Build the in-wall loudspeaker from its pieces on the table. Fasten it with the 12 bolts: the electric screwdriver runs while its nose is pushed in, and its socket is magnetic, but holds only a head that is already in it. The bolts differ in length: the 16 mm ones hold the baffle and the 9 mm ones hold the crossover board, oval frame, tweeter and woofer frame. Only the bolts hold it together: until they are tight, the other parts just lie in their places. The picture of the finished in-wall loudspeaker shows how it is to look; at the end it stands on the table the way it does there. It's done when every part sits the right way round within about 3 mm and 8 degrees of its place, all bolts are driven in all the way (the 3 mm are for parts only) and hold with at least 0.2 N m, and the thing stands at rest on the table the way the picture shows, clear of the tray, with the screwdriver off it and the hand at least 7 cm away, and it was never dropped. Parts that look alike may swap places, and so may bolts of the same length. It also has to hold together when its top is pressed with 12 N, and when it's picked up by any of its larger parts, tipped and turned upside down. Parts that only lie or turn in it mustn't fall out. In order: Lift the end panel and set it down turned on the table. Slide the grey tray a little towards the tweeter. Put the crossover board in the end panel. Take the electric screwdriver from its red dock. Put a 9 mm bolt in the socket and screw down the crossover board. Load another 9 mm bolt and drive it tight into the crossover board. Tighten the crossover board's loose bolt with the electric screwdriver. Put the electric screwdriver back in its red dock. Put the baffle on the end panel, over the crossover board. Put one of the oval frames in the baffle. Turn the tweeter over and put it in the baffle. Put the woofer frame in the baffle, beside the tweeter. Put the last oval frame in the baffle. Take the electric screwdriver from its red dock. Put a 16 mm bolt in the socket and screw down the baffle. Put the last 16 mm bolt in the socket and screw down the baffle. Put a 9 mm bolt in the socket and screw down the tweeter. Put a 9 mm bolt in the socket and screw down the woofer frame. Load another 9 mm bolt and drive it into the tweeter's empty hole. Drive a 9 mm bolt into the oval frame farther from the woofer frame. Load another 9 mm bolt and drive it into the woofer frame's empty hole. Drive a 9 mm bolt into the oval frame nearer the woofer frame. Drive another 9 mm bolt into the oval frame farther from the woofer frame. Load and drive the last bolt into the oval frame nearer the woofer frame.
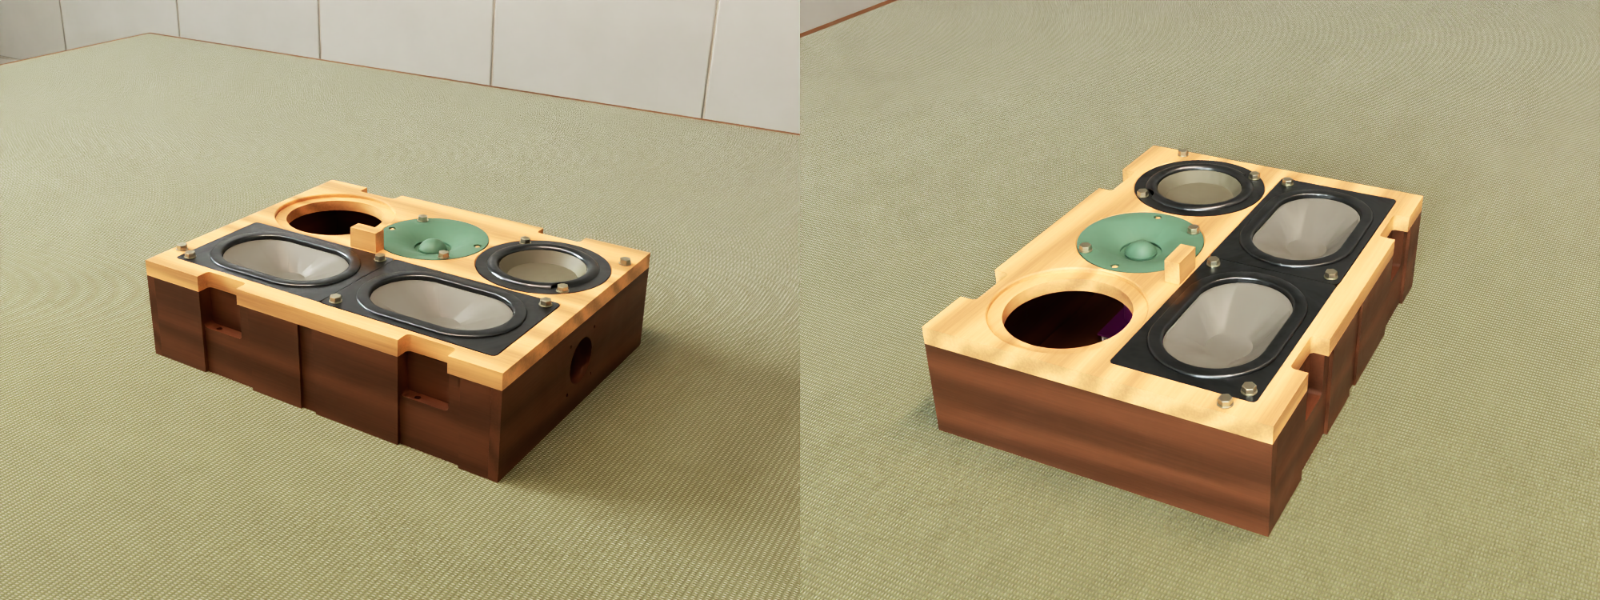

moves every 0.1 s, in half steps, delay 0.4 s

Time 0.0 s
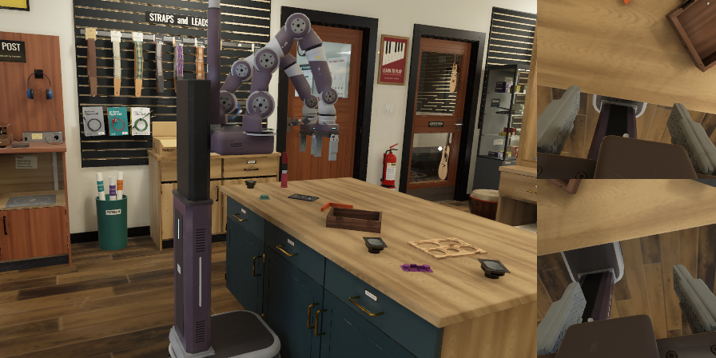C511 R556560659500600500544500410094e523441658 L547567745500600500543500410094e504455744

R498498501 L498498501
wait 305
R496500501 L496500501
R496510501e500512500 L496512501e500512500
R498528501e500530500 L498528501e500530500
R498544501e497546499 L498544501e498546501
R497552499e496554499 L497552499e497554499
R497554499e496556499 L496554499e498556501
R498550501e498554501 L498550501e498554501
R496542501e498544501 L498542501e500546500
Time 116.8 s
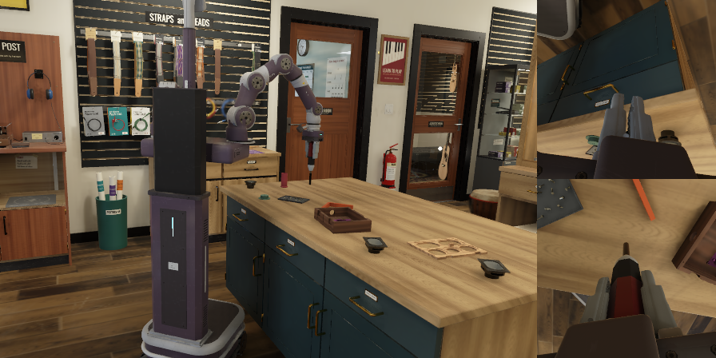C511 R555576767499600500575500434032e512468746 L394612859541591490524500597008e373504825

B486480440
B486480440
B487482445
B490486458
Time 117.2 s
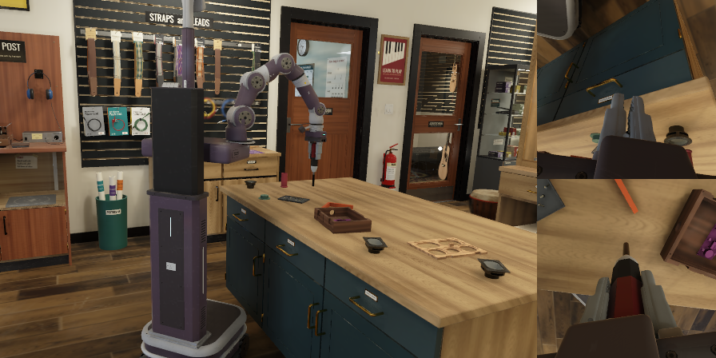C511 R558576757500600499570499429032e515468737 L404613859541590487530500595008e382504825

B495492476
B499495487
B500492480
B500484463
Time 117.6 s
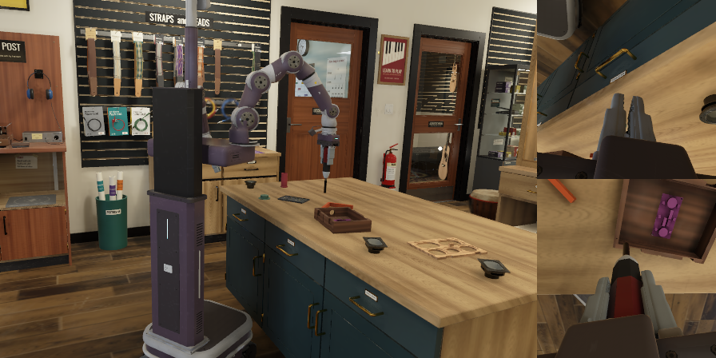C511 R567576726499600500559501419032e521468712 L431612851538591482544500590008e405504822

B499477447
B499473439
R503500490 B498473439
B499476446
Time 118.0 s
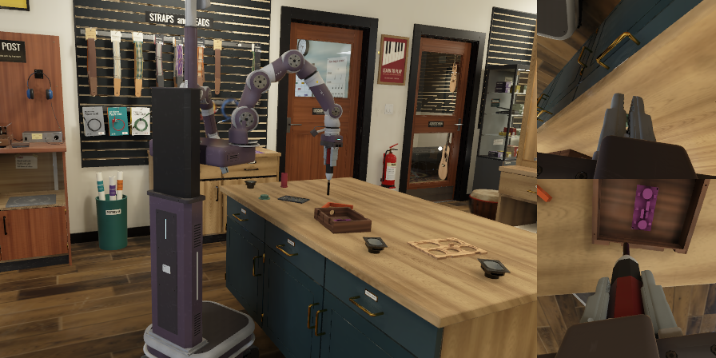C511 R569576712500600499552499415032e523468704 L443613848537590478551500586008e414504820

B499483460
B500491478
B502494487
B508490478
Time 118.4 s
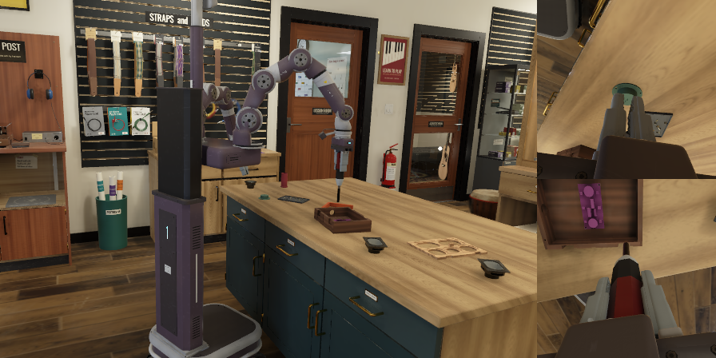C511 R576576686499600500539500408032e528468681 L471612838533591473563500577008e440504814

B514482461
B519475447
B521471440
B521471439
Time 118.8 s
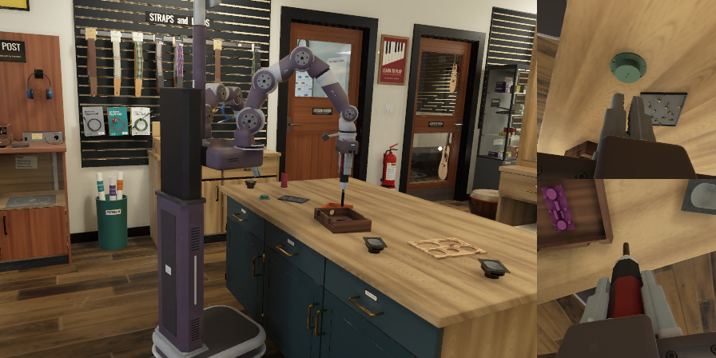C511 R577576667500600500529500404032e530468671 L488612829530590470571500570008e453504810

B518474447
B513482462
B507491480
hold
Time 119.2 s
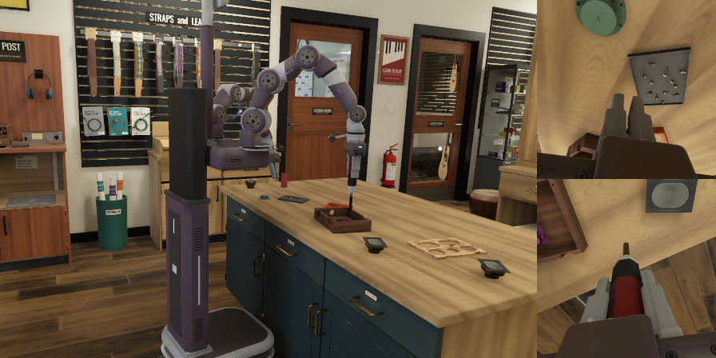C511 R583576646499600500516500401032e536468656 L518613818526590466580500560008e479504804

hold
hold
hold
hold
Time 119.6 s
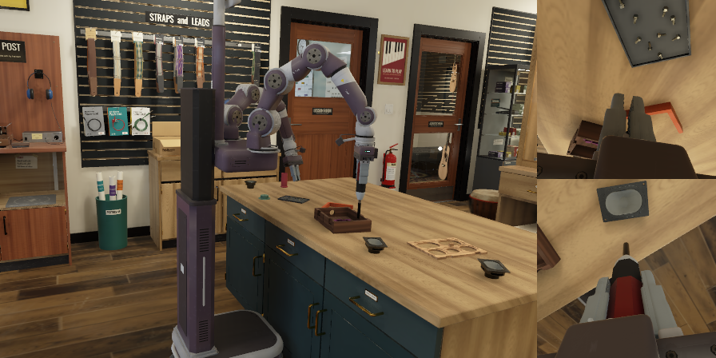C511 R585576626499600500505500400032e539467642 L540612805521591464586500550008e500504797

hold
hold
hold
hold
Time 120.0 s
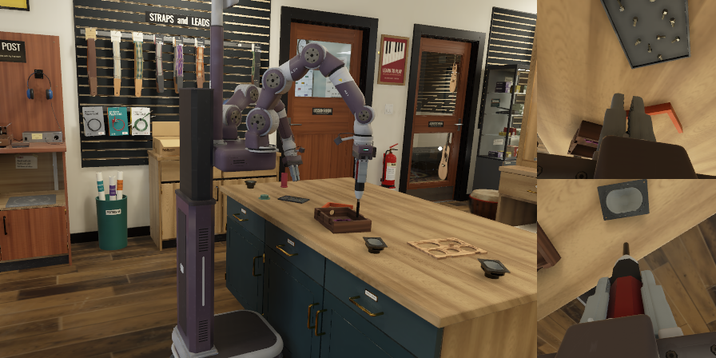C511 R585576627500600500505500400032e540468642 L540612806522590463586500550008e500504797

hold
hold
hold
hold
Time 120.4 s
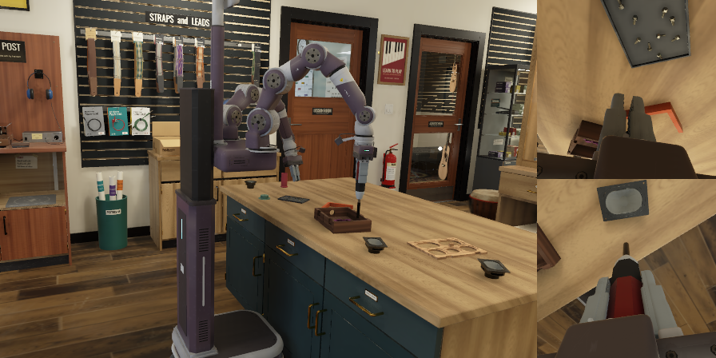C511 R585576627500600500505500400032e540468642 L540612806522590463586500550008e500504797

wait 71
R495494516500496500500 L497512499502506499500
R493492541500488500500 L499530496504514501500
R489492567500480500500 L501552496505522502500
R487492585500476500500 L503568497507528502500
